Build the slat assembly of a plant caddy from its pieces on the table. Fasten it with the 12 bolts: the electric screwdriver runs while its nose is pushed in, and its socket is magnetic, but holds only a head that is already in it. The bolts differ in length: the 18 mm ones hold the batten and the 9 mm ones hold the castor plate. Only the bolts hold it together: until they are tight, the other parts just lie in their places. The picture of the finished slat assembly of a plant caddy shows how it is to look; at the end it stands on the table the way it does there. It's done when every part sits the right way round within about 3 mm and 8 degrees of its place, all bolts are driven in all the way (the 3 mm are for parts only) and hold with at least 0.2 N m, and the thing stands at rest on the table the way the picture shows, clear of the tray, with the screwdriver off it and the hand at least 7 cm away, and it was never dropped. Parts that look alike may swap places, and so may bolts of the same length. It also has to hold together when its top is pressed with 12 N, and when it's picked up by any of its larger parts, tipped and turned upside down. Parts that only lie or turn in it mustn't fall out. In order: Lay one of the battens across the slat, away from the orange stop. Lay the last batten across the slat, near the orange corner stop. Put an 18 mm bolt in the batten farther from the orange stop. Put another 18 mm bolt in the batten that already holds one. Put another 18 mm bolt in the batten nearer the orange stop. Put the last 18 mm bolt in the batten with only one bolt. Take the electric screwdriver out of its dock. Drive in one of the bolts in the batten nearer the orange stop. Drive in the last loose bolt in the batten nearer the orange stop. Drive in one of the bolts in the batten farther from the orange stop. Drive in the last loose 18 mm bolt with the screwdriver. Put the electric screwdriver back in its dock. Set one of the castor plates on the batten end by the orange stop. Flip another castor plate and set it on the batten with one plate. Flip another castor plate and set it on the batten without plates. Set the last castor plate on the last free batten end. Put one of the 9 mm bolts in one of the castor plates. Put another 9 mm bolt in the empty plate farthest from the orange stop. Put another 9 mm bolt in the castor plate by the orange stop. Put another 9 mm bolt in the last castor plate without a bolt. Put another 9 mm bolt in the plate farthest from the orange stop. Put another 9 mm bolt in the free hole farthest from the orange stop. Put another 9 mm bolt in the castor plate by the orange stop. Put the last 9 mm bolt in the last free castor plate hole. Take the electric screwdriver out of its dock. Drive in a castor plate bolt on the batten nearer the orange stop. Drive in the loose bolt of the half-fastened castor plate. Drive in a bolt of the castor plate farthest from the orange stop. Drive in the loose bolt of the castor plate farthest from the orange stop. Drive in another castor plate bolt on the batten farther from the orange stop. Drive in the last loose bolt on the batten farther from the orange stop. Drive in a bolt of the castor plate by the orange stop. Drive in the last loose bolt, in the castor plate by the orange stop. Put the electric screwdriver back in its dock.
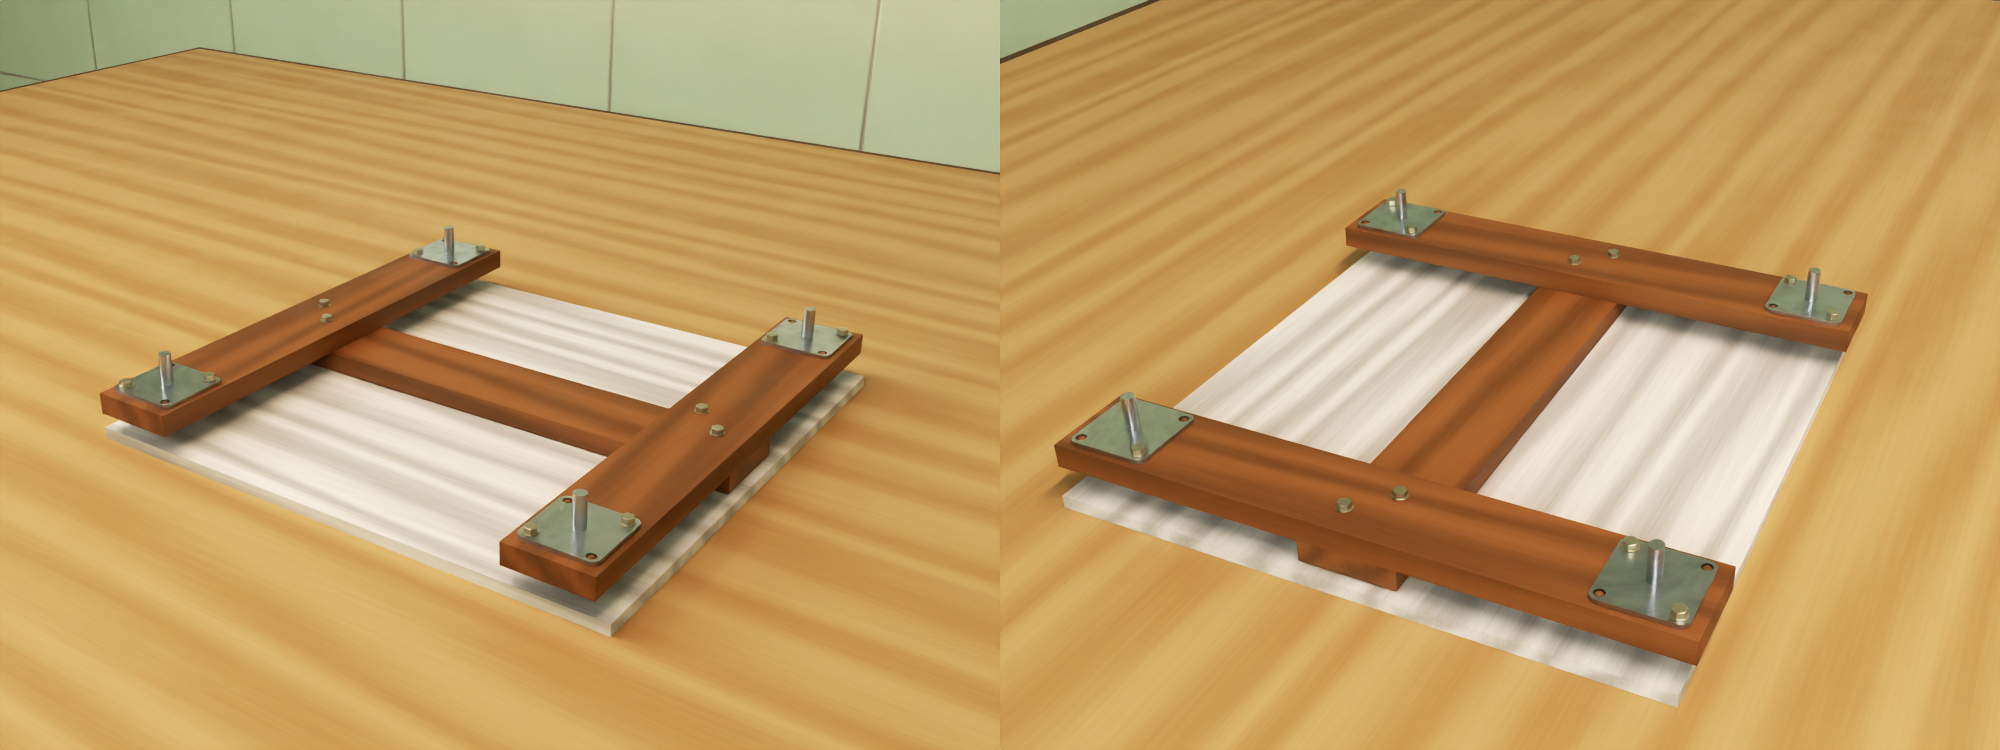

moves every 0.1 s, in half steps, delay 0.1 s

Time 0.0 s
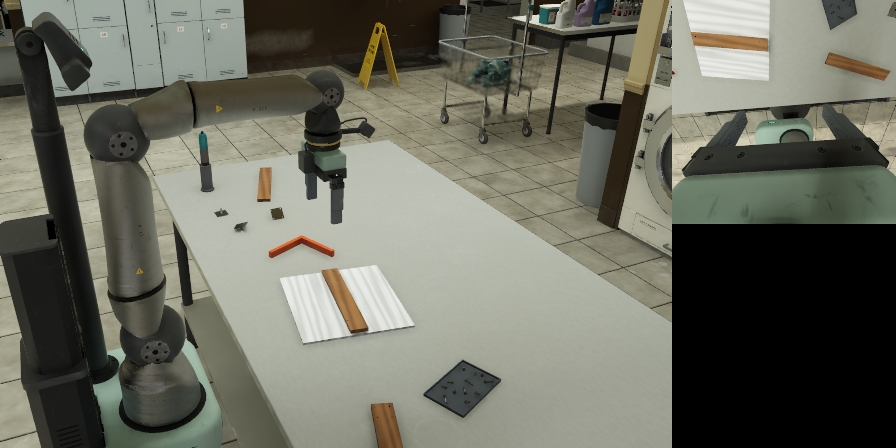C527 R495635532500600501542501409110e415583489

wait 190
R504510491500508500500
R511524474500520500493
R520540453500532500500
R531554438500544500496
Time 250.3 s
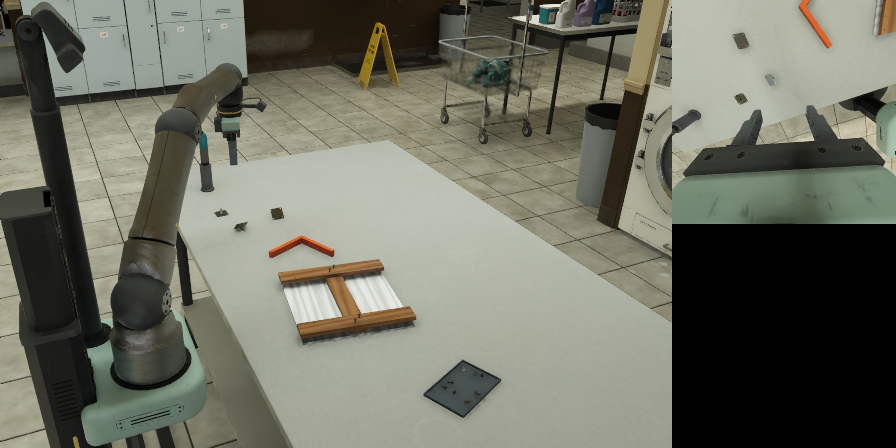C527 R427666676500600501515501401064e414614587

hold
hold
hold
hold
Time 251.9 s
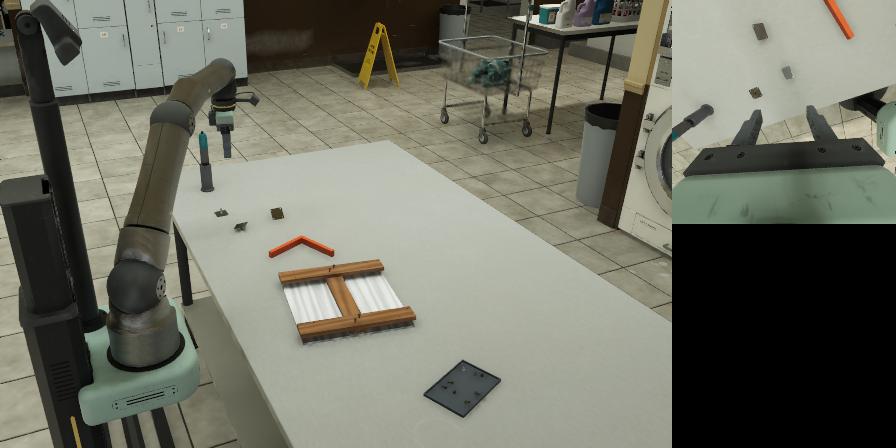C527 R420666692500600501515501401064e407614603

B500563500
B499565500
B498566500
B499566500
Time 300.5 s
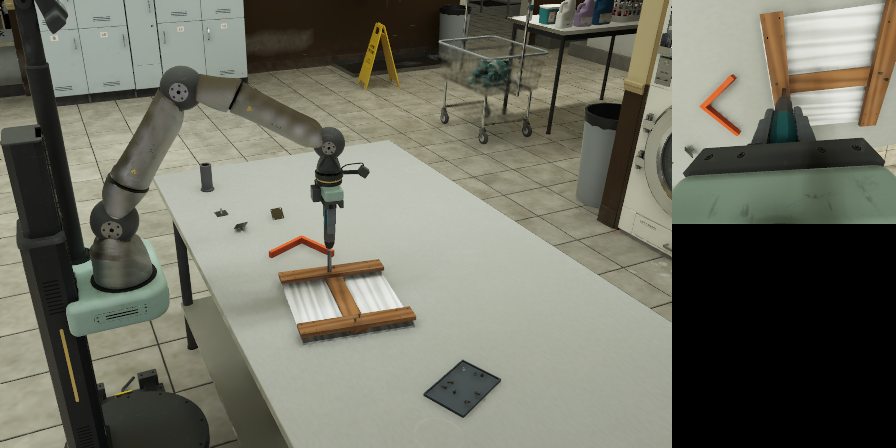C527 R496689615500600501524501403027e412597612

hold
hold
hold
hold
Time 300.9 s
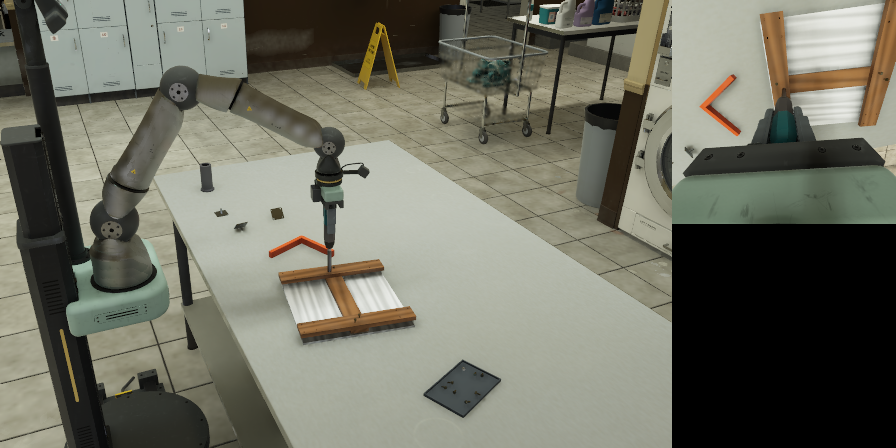C527 R496689615500600501524501403027e412597612

hold
hold
hold
hold
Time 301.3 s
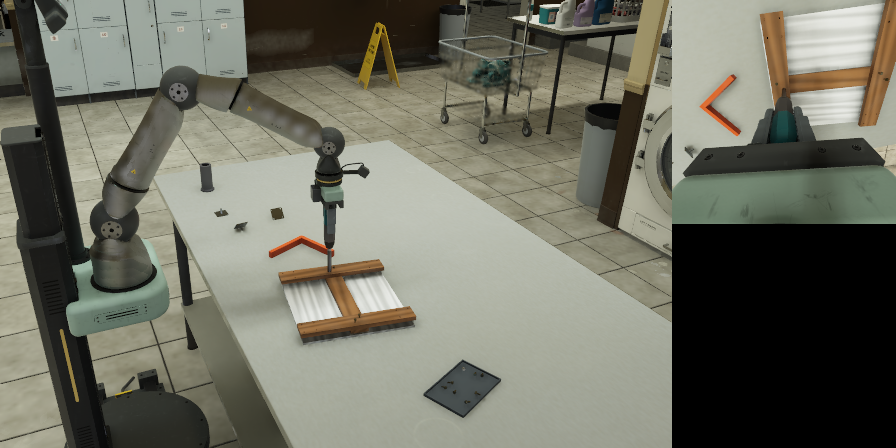C527 R496689615500600501524501403027e412597612

hold
hold
hold
hold
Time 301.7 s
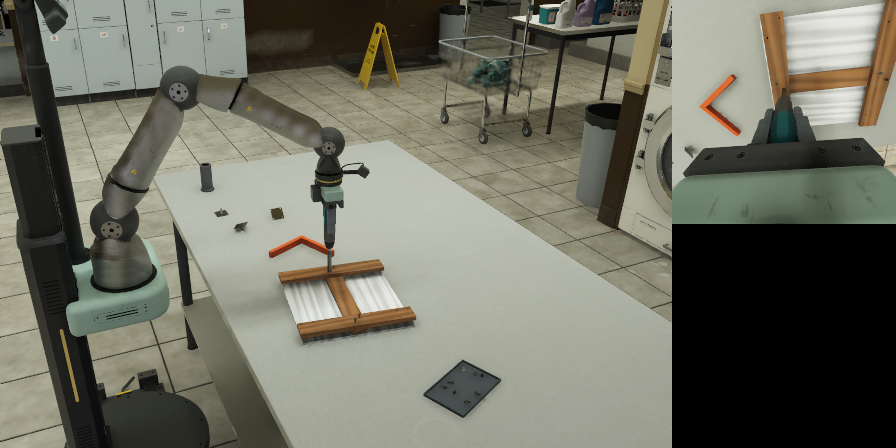C527 R496689615500600501524501403027e412597612

hold
hold
hold
hold
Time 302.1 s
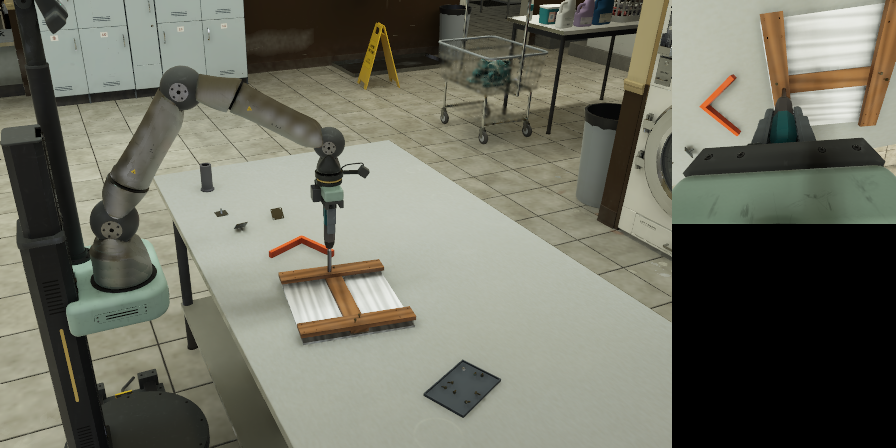C527 R496689615500600501524501403027e412597612

hold
hold
R499508503497500499500
R497504506495500498500
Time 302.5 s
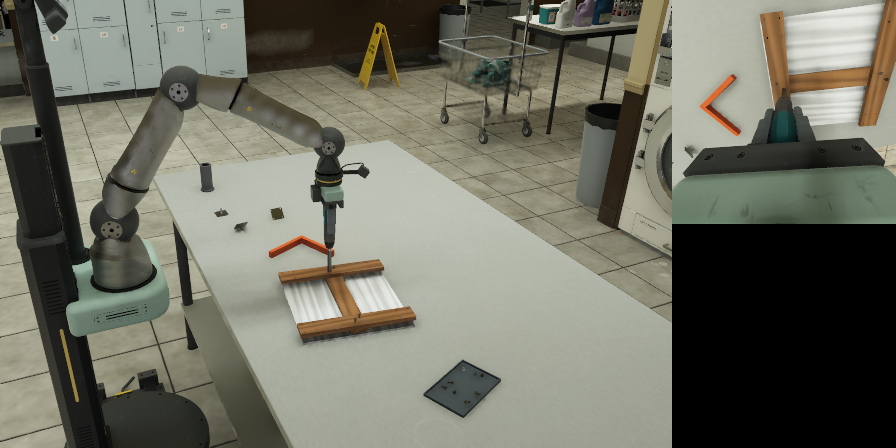C527 R496689615500600501524501403027e412597613

R495500516486500496500
R493502526477500494500
R490506532472500494500
R491508534471500493500
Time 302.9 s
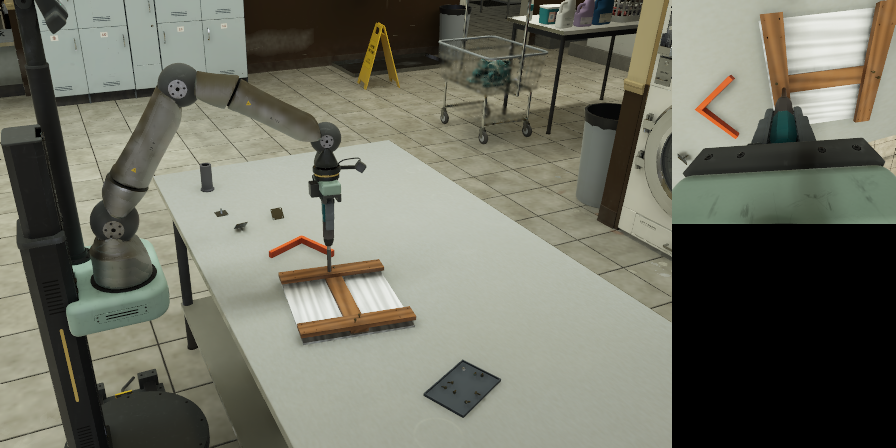C527 R495688620504599486524486404027e409596619

R491510534471500493500
R492512532472500494500
R493510522481500494500
R495508512489500497500
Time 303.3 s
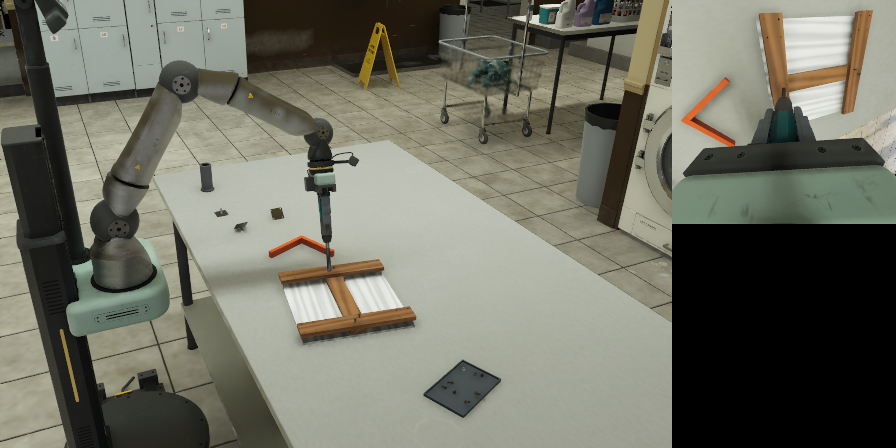C527 R493690627510593464522463410027e408598628

R498502508
R498494505
R498474505
R502454504504500503500
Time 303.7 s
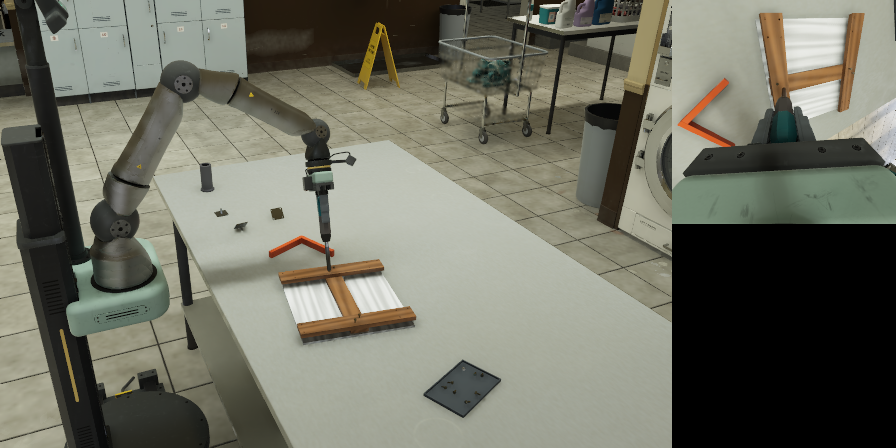C527 R493689628510592462522460411027e407597629

R509452500511500503500
R516460492521500505500
R520474483526500507500
R522486477532500508500
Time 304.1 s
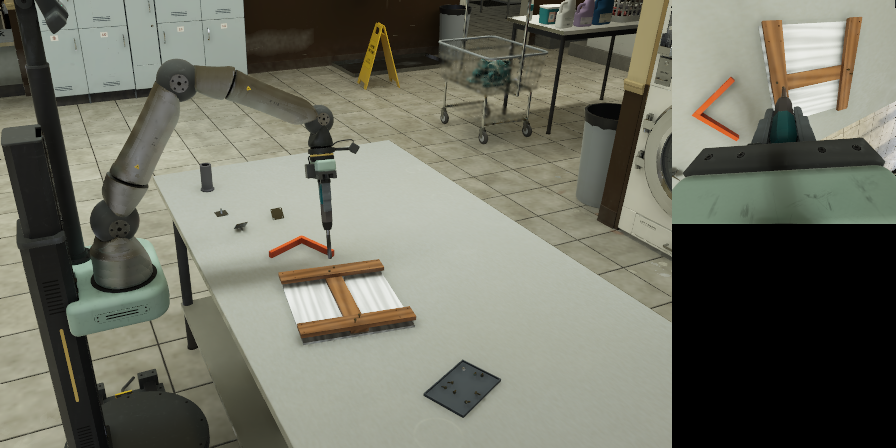C527 R495681628508595470523469408027e407596625

R523494474532500508500
R523498474531500506500
R517504482523500506500
R513508486515500503500
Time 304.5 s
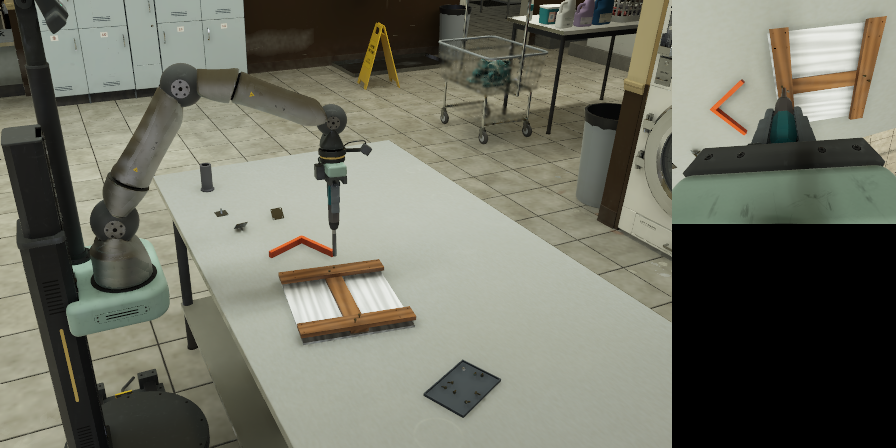C527 R500679623502600493524493403027e411597617

R506506494507500501500
hold
hold
hold
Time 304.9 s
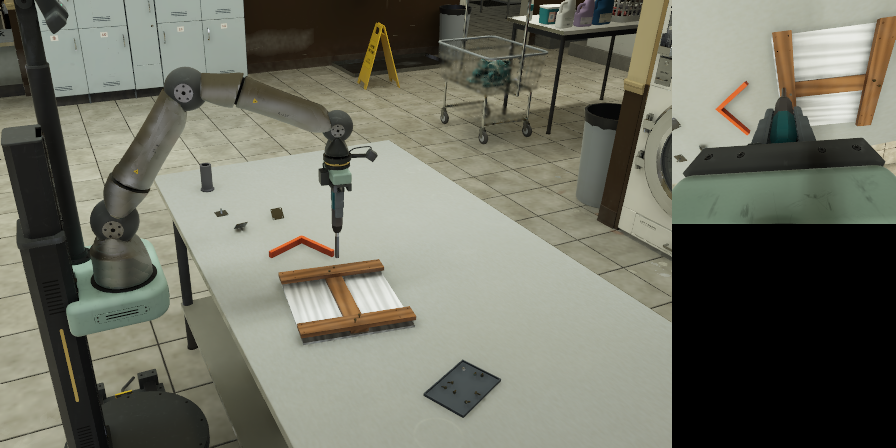C527 R501680621500600501524500403027e414598615

hold
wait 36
R495502498501500502500
R488508495
R488516495502498499500
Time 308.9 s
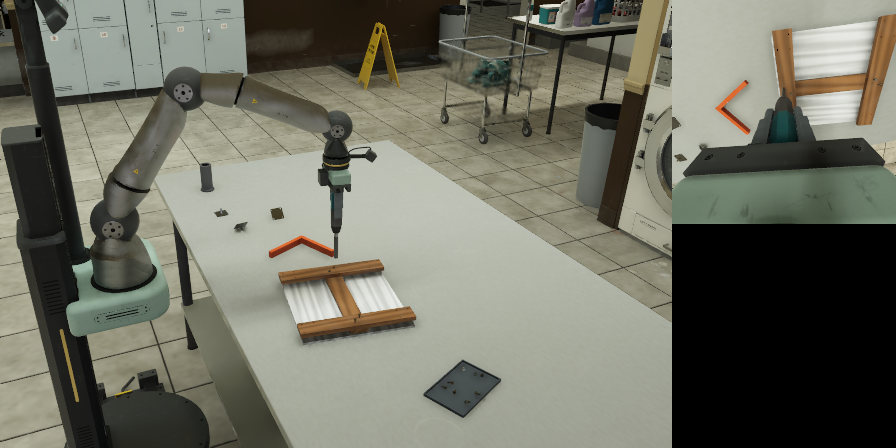C527 R500682620500600501524501403027e413598615

R495522498
R500528500
R500528500
R499524498
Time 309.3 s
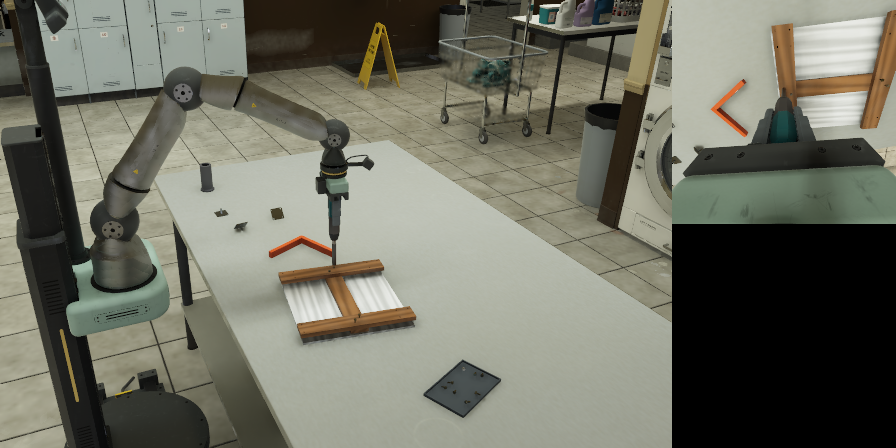C527 R499688620500600501525501403027e414598615

R500516500
R500514500
hold
hold
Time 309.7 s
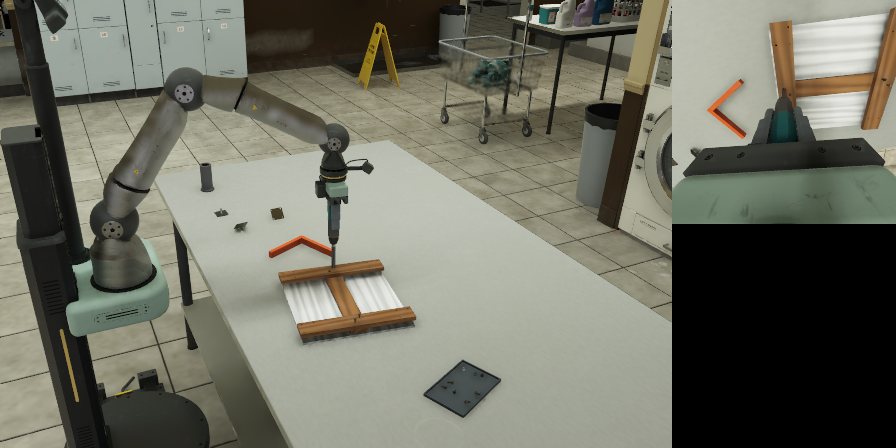C527 R499688620500600502525502403027e414598615

hold
R498510505502500504500
hold
R500510496
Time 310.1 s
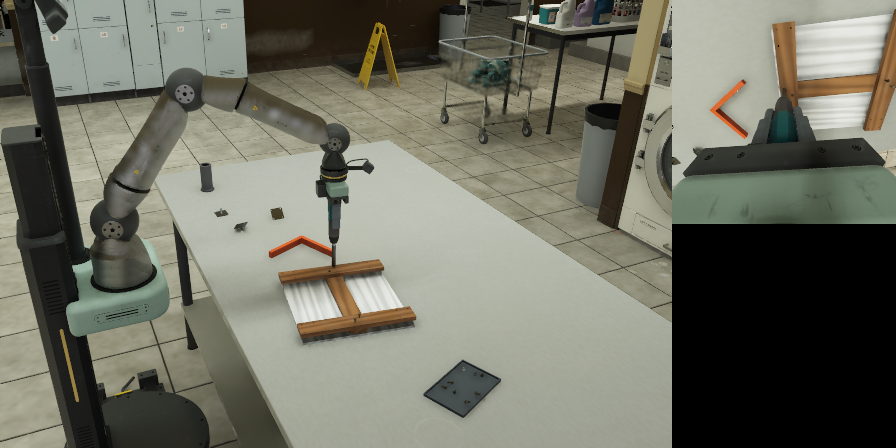C527 R500688620502600502525501403027e414598614

hold
hold
hold
hold
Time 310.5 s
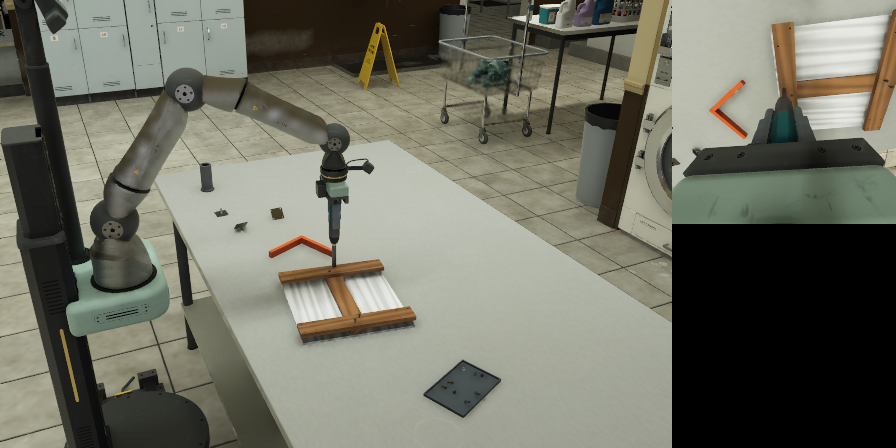C527 R500688620501600501525501403027e415599615

hold
hold
hold
hold
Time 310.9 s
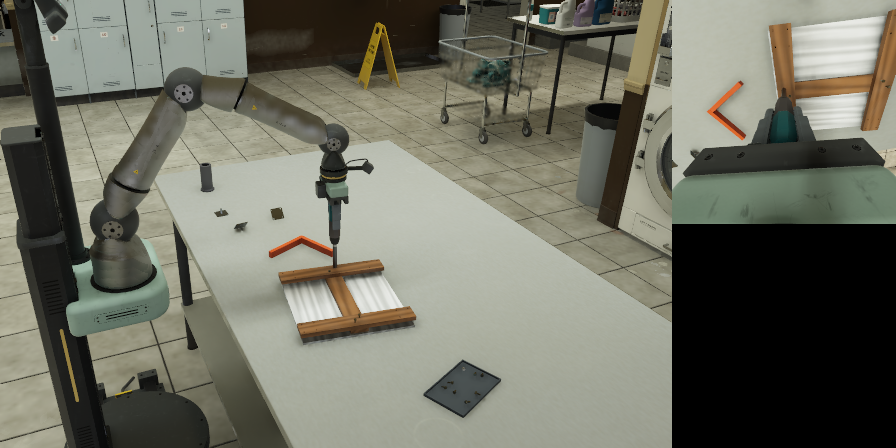C527 R499688620500600500525500403027e414598615

hold
hold
hold
hold
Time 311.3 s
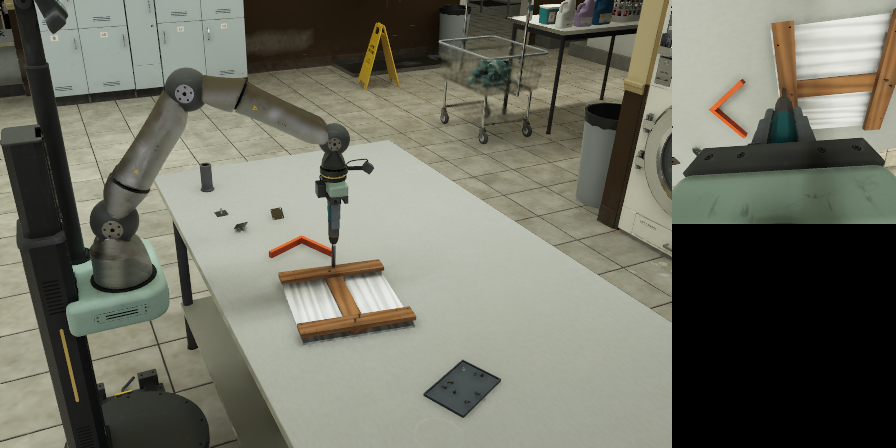C527 R500688620500600502525501403027e415599615

hold
hold
hold
Re505502493
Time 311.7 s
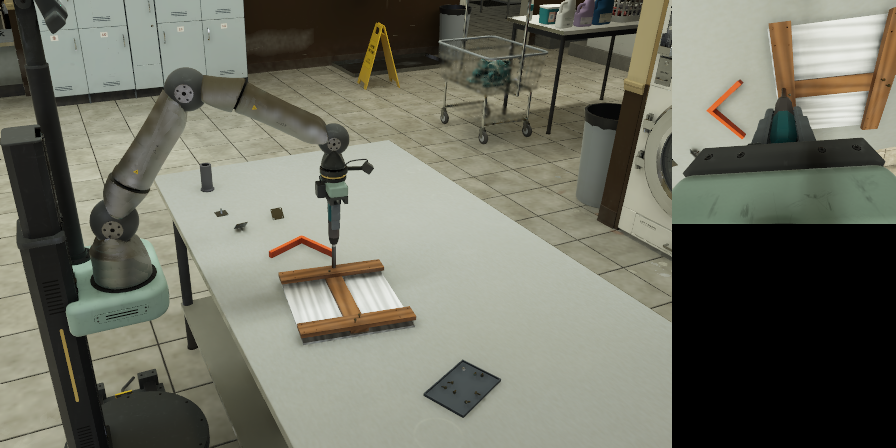C527 R499688620500600502525502403027e414599615

hold
hold
hold
hold
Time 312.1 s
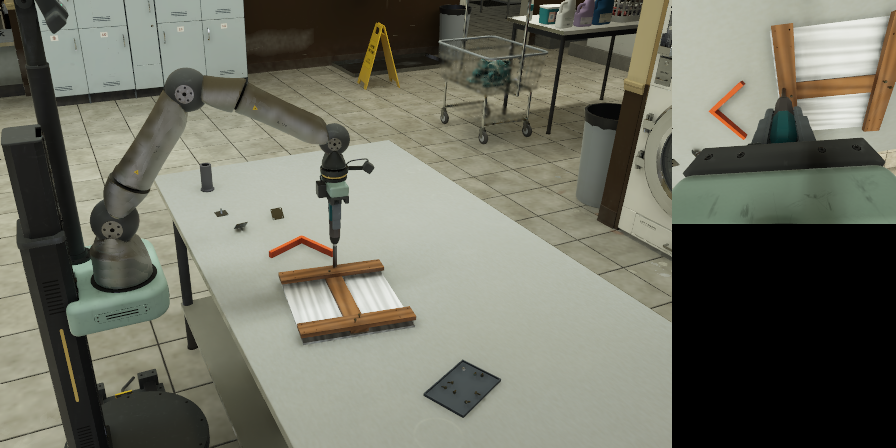C527 R500688620501600501525501403027e414598614

hold
hold
hold
hold
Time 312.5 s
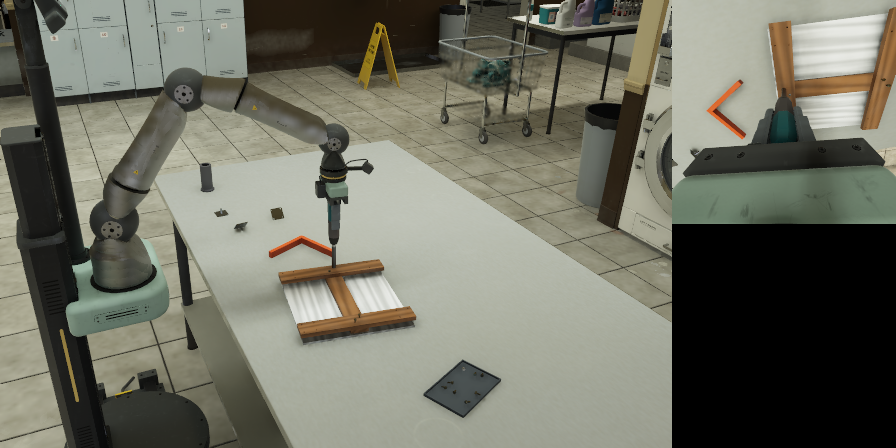C527 R499688621500600502525502403027e415599614

hold
hold
hold
hold
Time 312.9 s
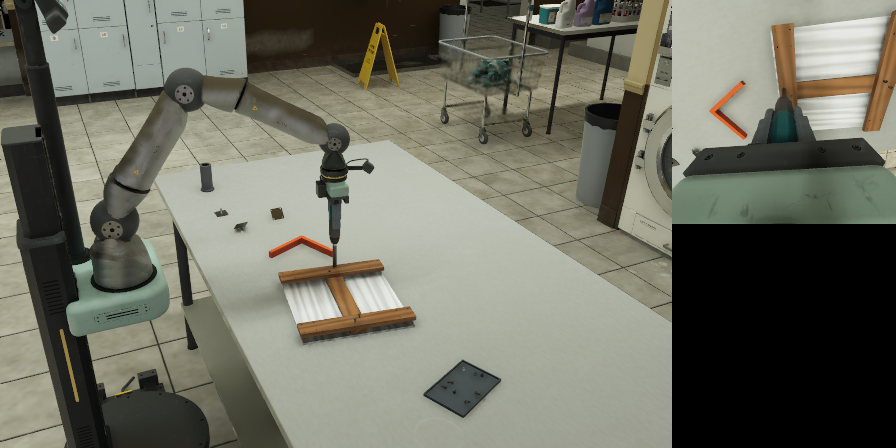C527 R499688620500600501525501403027e414598614

hold
hold
R496512500
hold
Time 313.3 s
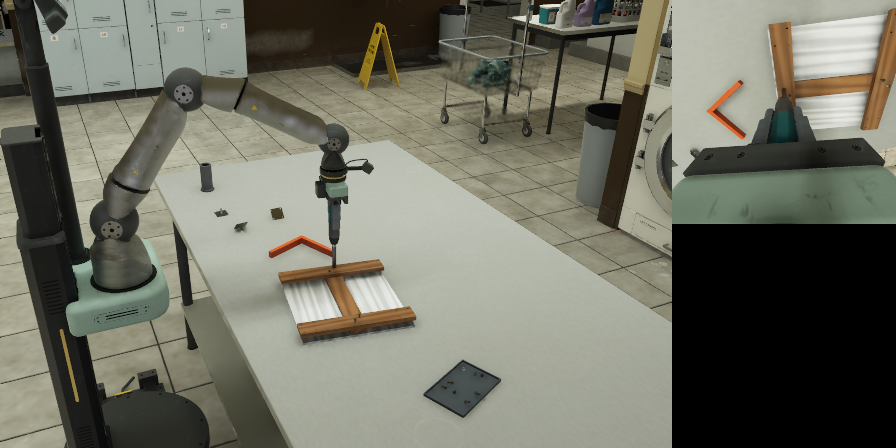C527 R499688620499600501525501403027e415599614

hold
hold
hold
hold
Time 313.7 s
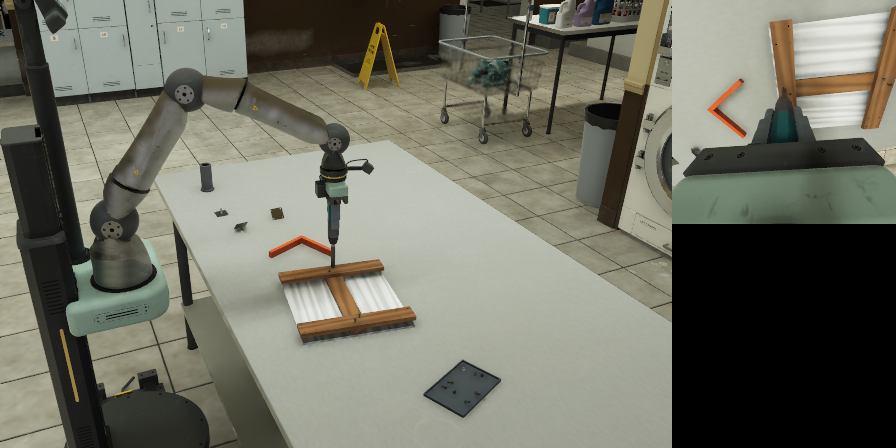C527 R499688621499600502525502403027e415599614

hold
hold
hold
hold
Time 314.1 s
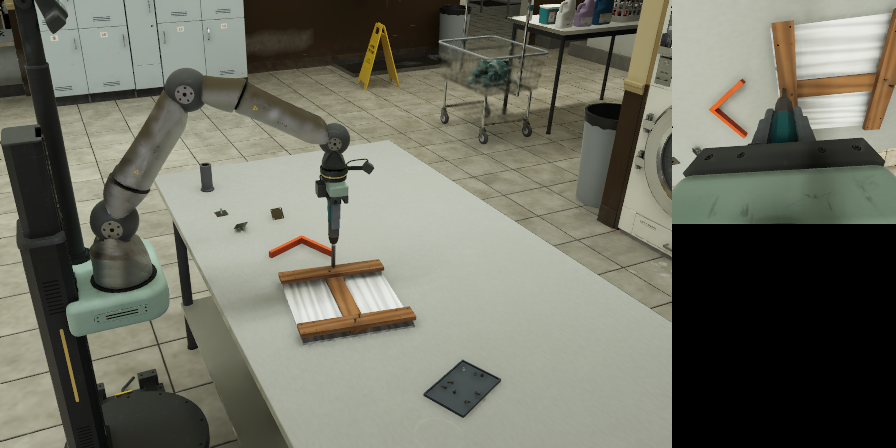C527 R500688621500600502525502403027e415599614

hold
hold
hold
hold
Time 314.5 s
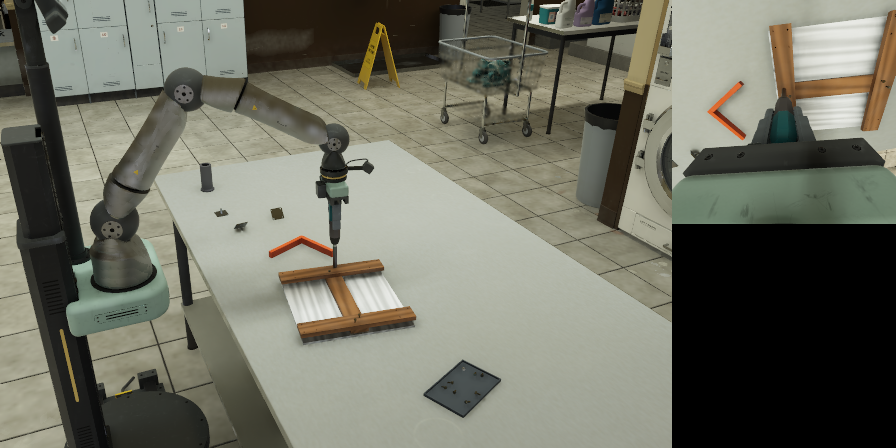C527 R499688620499600501525501403027e415599614

hold
hold
hold
hold
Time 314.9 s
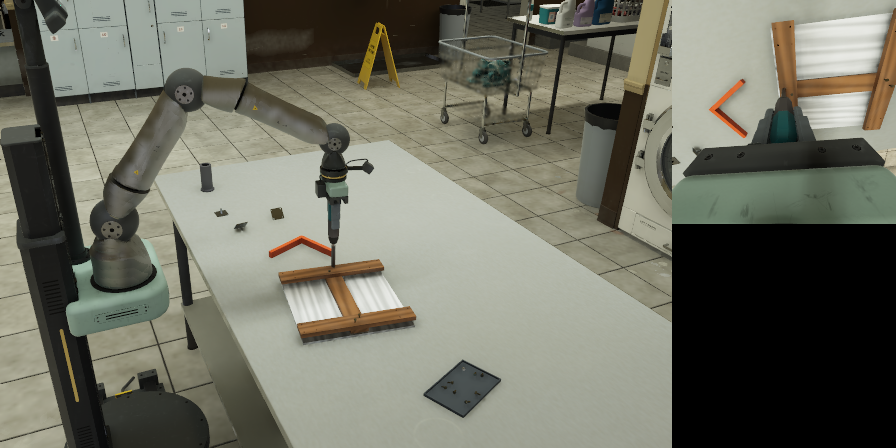C527 R500688621500600502525502403027e415599614

hold
hold
hold
hold
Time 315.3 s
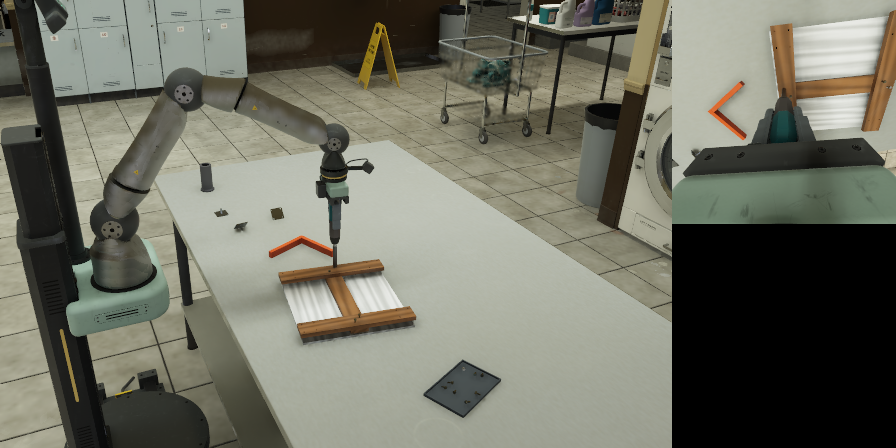C527 R500688620501600501525500403027e414598614

hold
hold
hold
hold
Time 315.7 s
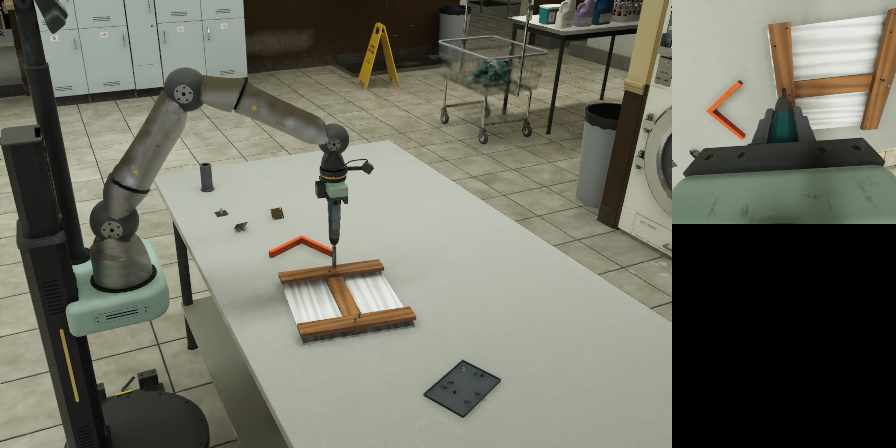C527 R499688620499600501525502403027e415599614

hold
hold
hold
hold
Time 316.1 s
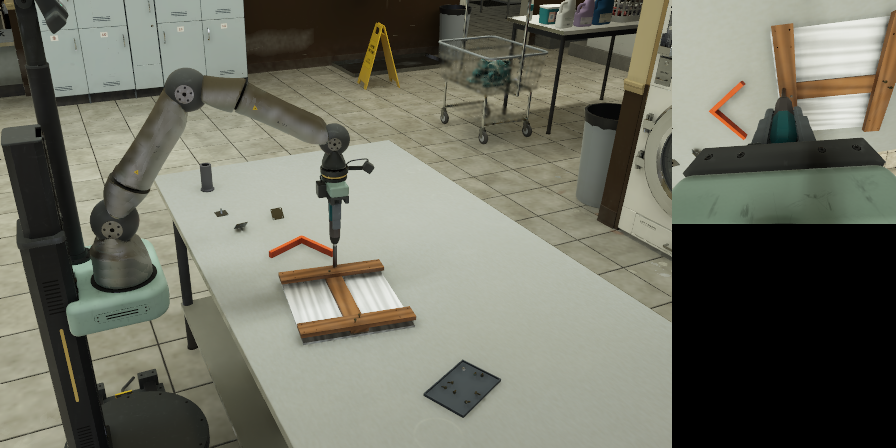C527 R499688619501600500525500403027e414598614

hold
hold
hold
hold
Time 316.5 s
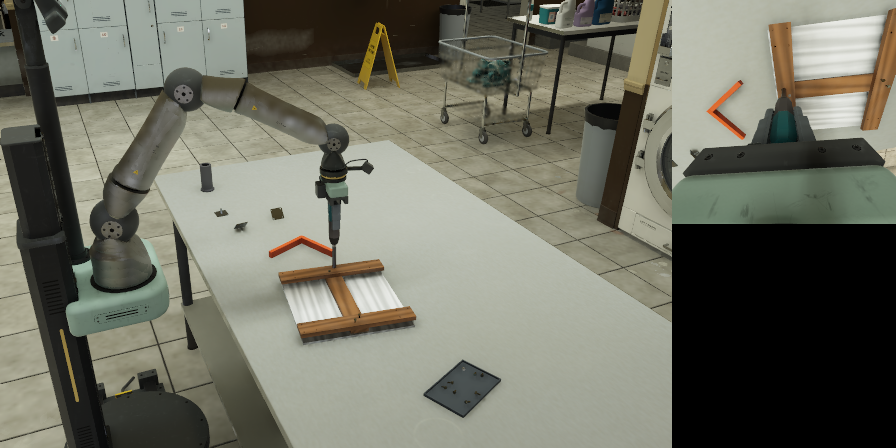C527 R499688620500600501525501403027e414598614

hold
hold
hold
hold
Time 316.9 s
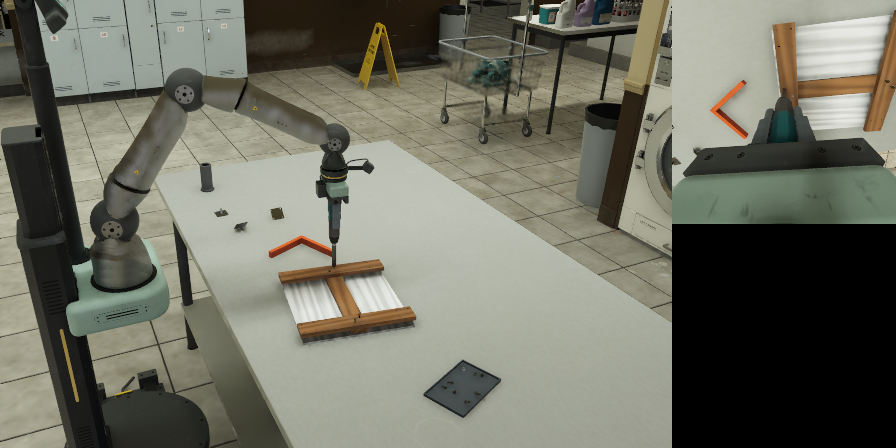C527 R500688621501600502525502403027e415599614

hold
hold
hold
hold
